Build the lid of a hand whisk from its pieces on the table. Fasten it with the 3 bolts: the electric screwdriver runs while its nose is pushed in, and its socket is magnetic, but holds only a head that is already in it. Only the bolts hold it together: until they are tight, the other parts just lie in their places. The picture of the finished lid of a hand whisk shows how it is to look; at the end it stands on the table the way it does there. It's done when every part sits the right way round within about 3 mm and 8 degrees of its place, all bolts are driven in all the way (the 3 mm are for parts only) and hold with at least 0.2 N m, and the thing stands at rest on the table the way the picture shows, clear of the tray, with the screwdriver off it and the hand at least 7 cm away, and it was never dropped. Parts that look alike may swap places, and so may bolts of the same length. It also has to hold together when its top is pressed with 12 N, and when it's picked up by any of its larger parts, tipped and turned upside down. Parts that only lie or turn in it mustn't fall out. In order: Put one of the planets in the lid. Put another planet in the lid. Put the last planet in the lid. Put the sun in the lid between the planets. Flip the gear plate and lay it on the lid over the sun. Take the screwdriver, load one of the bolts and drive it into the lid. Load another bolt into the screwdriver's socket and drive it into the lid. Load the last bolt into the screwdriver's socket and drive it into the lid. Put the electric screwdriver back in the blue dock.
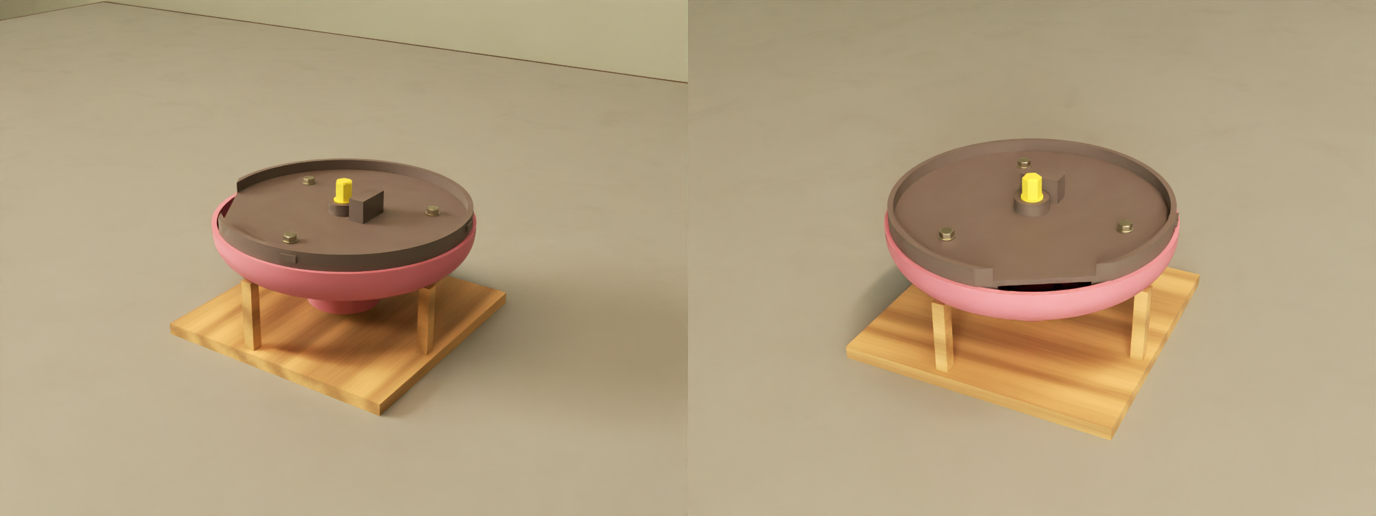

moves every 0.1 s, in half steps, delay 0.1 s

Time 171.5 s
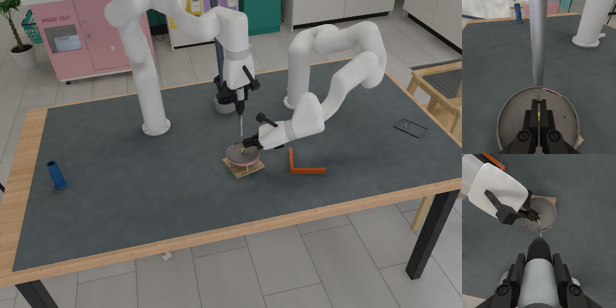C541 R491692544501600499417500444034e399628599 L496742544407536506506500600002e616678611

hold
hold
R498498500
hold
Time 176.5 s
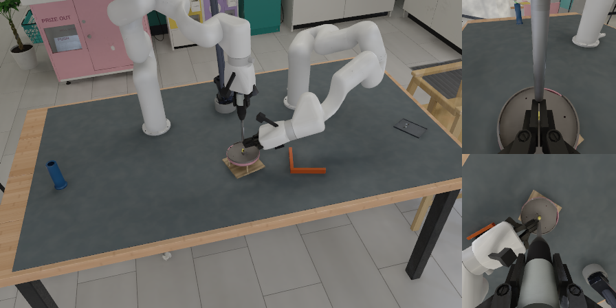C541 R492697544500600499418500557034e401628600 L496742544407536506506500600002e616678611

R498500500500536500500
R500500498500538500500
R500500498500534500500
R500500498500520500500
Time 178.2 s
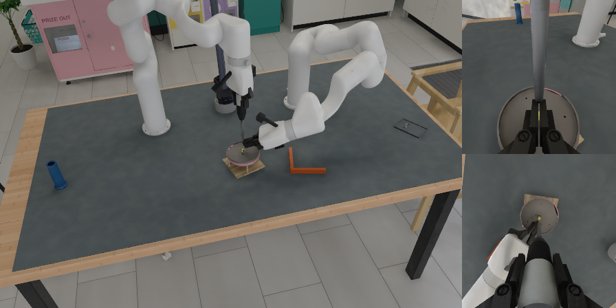C541 R492697544500600499440501580034e401628600 L496742544407537506506500600002e616678611

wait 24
L500500500500500500514
L500500500500500500506
hold
hold
R500496500500502500500
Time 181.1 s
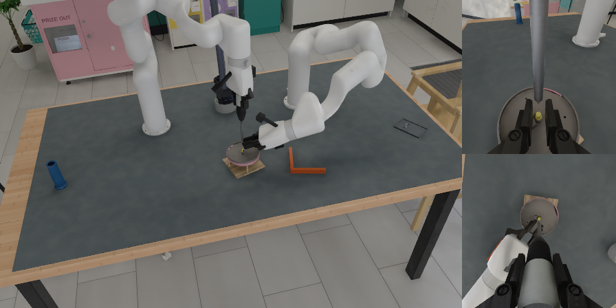C541 R492697544499600499440501580034e402628600 L496742544407537506506500600012e616678611

hold
hold
hold
L502500500
L512498500
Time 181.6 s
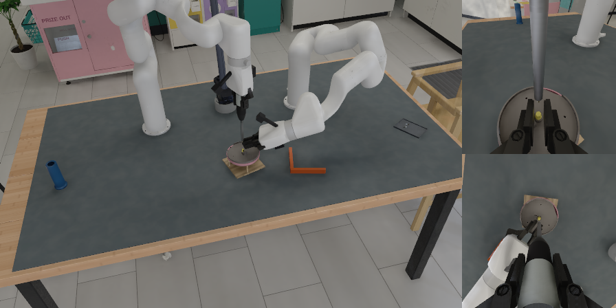C541 R492697544499600499441501581034e402628600 L496742544407537506506500600012e616678611

L520498500
L520498498500500502500
R500500500500498500500 L514500499501500506500
R495502497500494500500 L512502498500500512500
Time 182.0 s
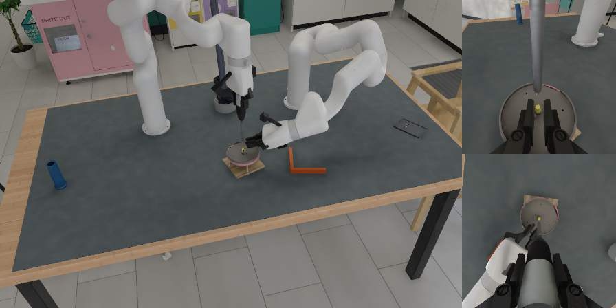C541 R492697544499600499440501580034e402628600 L500742543406535505506500600012e617679613

R491504494500488500500 L510504500501500516500
R484506491500480500500 L510504498501500516500
R480508492502474500500 L506502499501500516500
R476514490502468500500 L504500499500502512500
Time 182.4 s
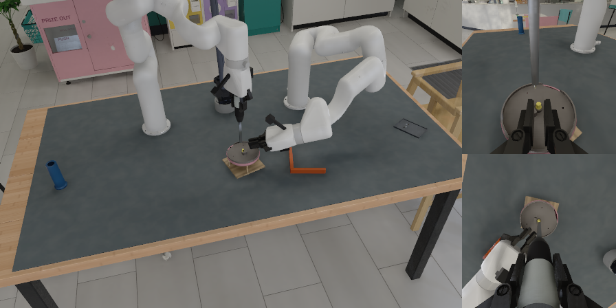C541 R489699542500600499430500572034e400628600 L501742543403524506506500600012e621687615

R476516490500464500500 L504500497501500508500
R480514492500468498500
R484512493500472500500
R486518492500482500500 L500500500
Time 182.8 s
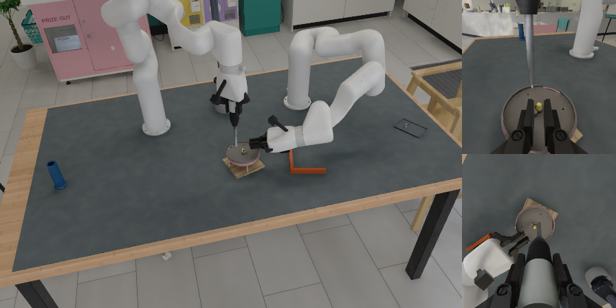C541 R485702540500600499415500553034e396628599 L502742543402520506506500600012e621690615

R489524494500490500500
R489526496
R498516498
R500510500
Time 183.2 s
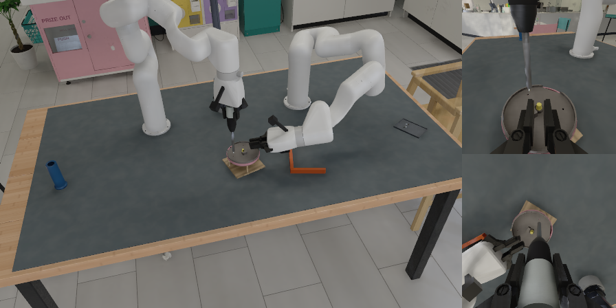C541 R483707540500600499413500549034e396628599 L502742543402521506506500600012e621690615

R500504500
hold
hold
hold
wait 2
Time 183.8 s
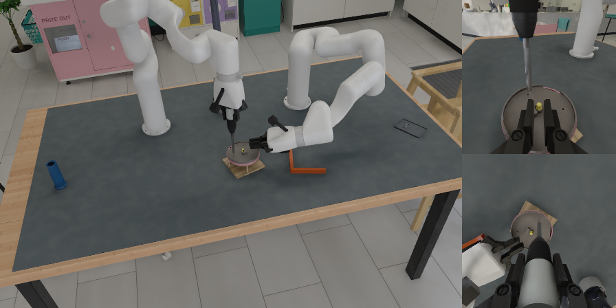C541 R483708540500600499413500549034e396628599 L502742543402521506506500600012e621690615

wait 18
R500498498
R499500494
R496502491
R497502493
R498502498
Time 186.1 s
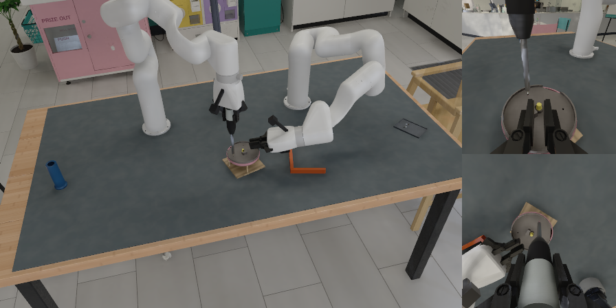C541 R482709538500600499413501549034e396628599 L502742543402521506506500600012e621690615

R500502502
R500502502
R502502500
hold
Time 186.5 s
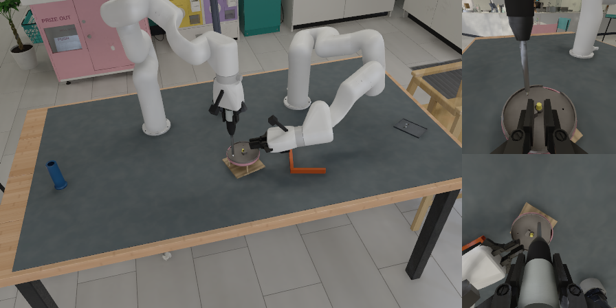C541 R482709538500600499413500549034e397628599 L502742543402521506506500600012e621690615

R500500500
hold
R500500502
hold
R502498502
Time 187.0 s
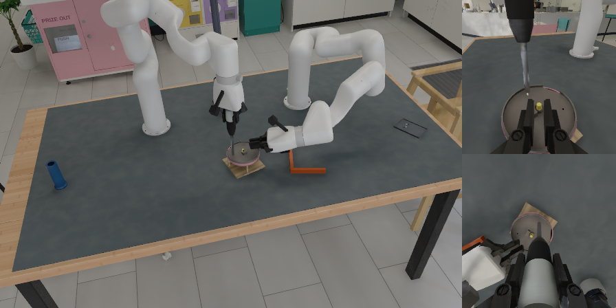C541 R482710539500600499413500549034e397628599 L502742543402521506506500600012e621690615

hold
R502498500
hold
R500500498
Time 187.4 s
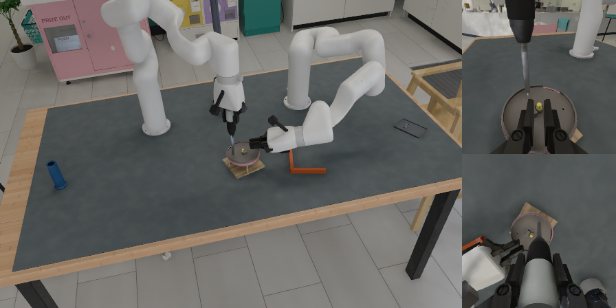C541 R483710539500600499413500549034e397628599 L502742543402521506506500600012e621690615

R498498498
R496500499500500498500
hold
hold
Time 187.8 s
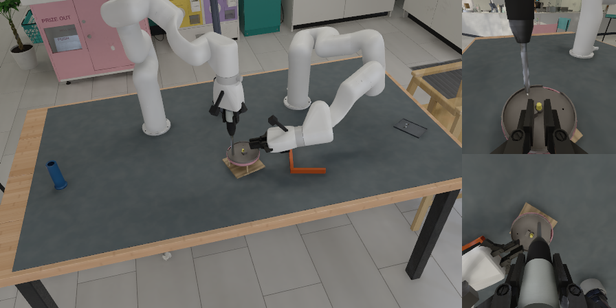C541 R482710538501600499413501549034e396628599 L502742543402521506506500600012e621690615

hold
hold
R502498500
hold
hold
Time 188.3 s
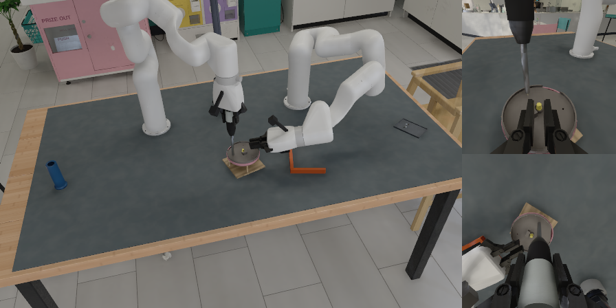C541 R482710538500600499413501549034e397628599 L502742543402521506506500600012e621690615

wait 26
R500498502
R500500502
hold
R500502500
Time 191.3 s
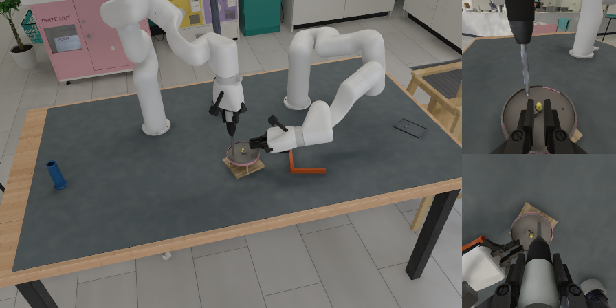C541 R482710539500600499413501549034e396628599 L502742543402521506506500600012e621690615

R500502498
R500502498
hold
hold
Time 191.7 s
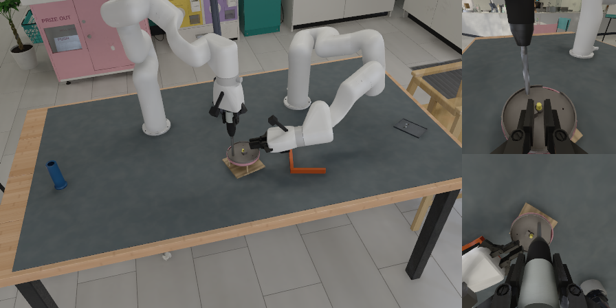C541 R482711538500600499413501549034e397628599 L502742543402521506506500600012e621690615

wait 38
R500502500
R500504500
R500508500
hold
R498510500
R496510503
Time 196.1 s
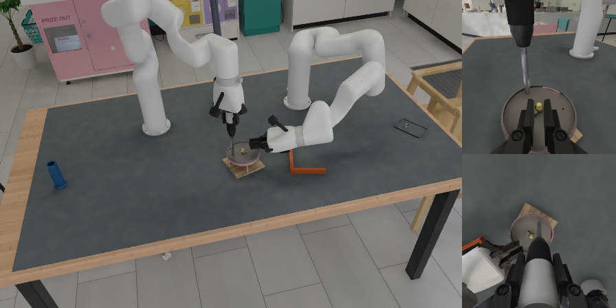C541 R482711538500600499413500549034e397628599 L502742543402521506506500600012e621690615

hold
R497508505
R495510505
hold
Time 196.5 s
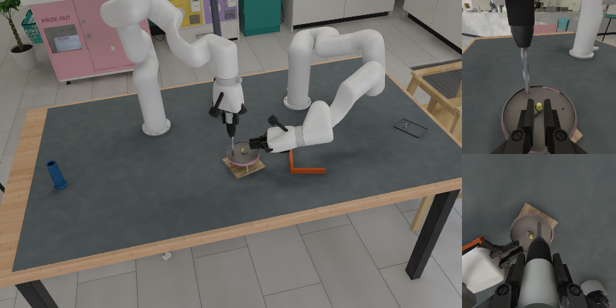C541 R482711539501600499413501549034e396628599 L502742543402521506506500600012e621690615

R496512503
R498512500
R500510498
R498510498
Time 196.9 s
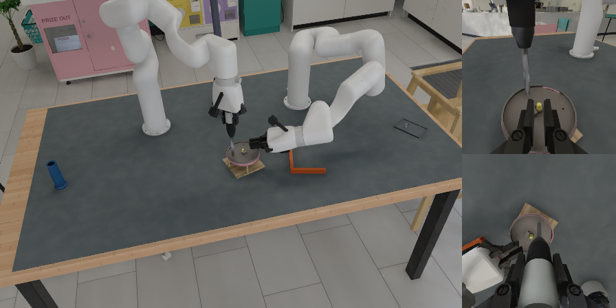C541 R482712539501600499413501549034e396628599 L502742543402521506506500600012e621690615

R498512500
R496512503
R497510505
hold
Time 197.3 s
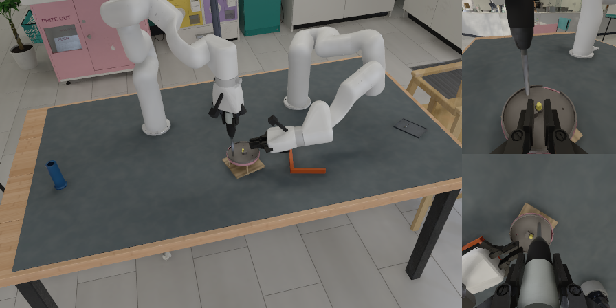C541 R482712538501600499413501549034e396628599 L502742543402521506506500600012e621690615

hold
hold
hold
Re518498517
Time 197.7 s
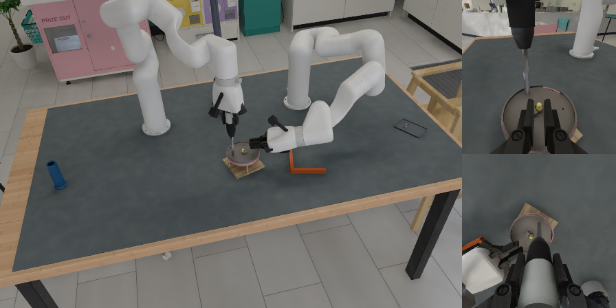C541 R482712539501600499413502549034e396628599 L502742543402521506506500600012e621690615

R496512503
hold
L500500500500500500488
L490500500
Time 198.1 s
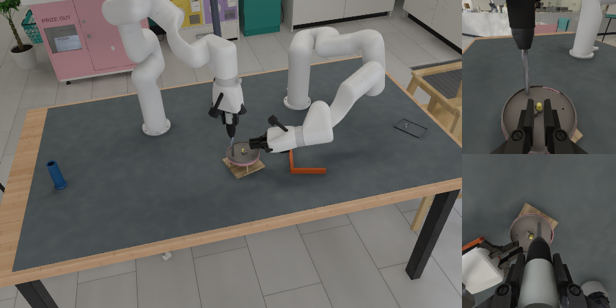C541 R482712539501600499413502549034e398627602 L502742543402520506506500600012e621690615

L476502501
L464502503
R496512503 L464506503
L474508501
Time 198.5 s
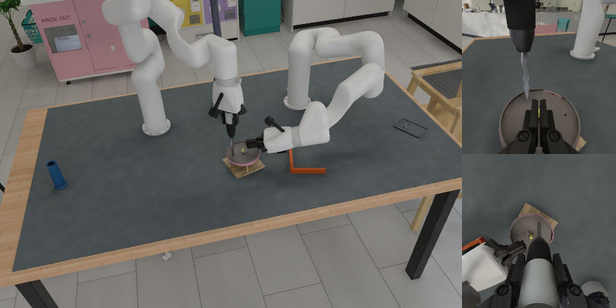C541 R482712539501600499413502549034e398627602 L497743543402520506506500600000e620691611

L486512501
R496512503 L498510498
L500508500
L500506500
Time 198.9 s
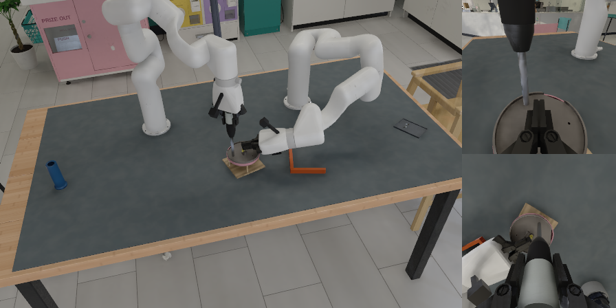C541 R482712539501600499413502549034e398627602 L494745543402520506506500600000e619693610

hold
R496512503 L500504500
hold
hold
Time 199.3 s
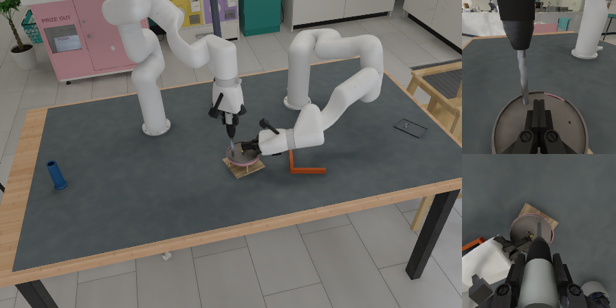C541 R482712539501600499413502549034e398627602 L494745543402520506506500600000e619693610

R496514503
hold
hold
hold
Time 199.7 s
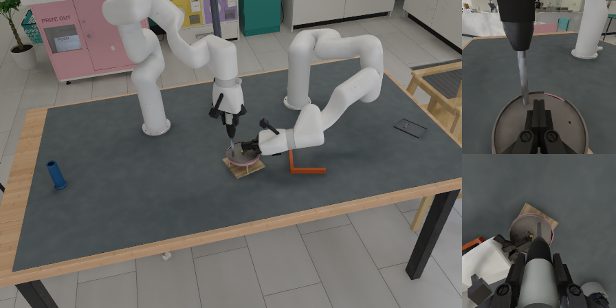C541 R482713539501600499413502549034e398627602 L494745543402520506506500600000e619693610

hold
hold
hold
hold
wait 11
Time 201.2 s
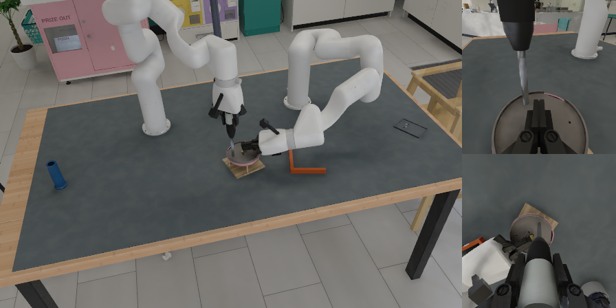C541 R482713539501600499413502549034e398627602 L494745543402520506506500600000e619693610

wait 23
R498508502
R500502502
R502496500
R502490500
R502482498
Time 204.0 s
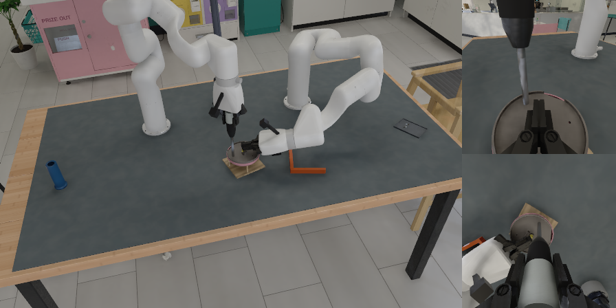C541 R482712539500600499413501549034e398627602 L494745543402520506506500600000e619693610

R500472498
R500464498
R498468500
R502464500
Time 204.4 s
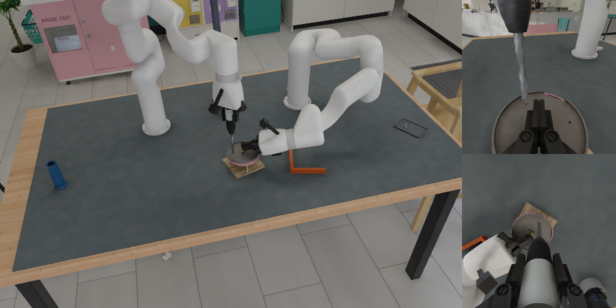C541 R482707538501600499413501549034e397627602 L494745543402520506506500600000e619693610

R502460500 L500502500500500500514
R505458503 L504494499500500500503
R505460507 L508482499
R509464515 L520474500
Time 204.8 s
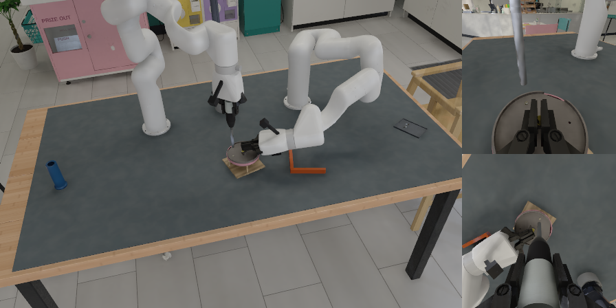C541 R483699539501600499413501549034e396627602 L495745543402520506506500600011e619692611

R510468520 L537478501
R513472528 L563482500
R513476528 L578480503e518468554
R513480524 L583488507511498494500
